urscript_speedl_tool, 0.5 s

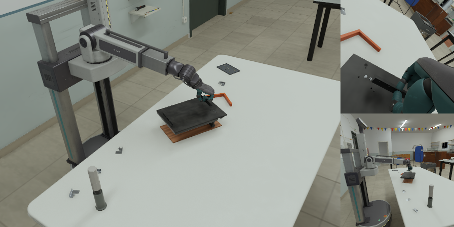R 148 972 1500, -3 100 0, 97 3 26, 0, tips 18 40 104, 20 53 102, 6 33 76, -8 29 68, -17 31 61. Base. Camera 1103, -3 57 82, 100 4 0

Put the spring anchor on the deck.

speedl(in_tool([-0.006, -0.002, 0.002, -0.01, -0.01, -0.02]), a=5)
rq_move(255)
set_thumb([0.000, 0.000, 0.000])
set_index([0.000, 0.000, 0.000])
set_middle([0.000, 0.000, 0.000])
set_ring([0.000, 0.000, 0.000])
set_little([0.000, 0.000, 0.000])
set_base([0.000, 0.000, 0.000])
